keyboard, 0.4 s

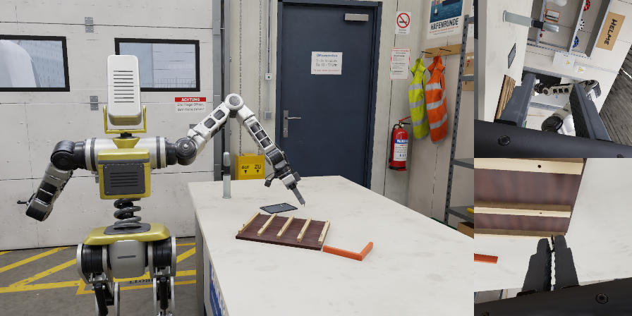R 265 444 1495, 53 83 -18, 10 15 98, 6. L -565 330 1776, 98 0 20, 0 -100 0, 40. Base. Camera 1301, 0 17 98, 100 0 0

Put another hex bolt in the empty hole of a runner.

R> d9 f14 s19 i7 e10 l6 x6
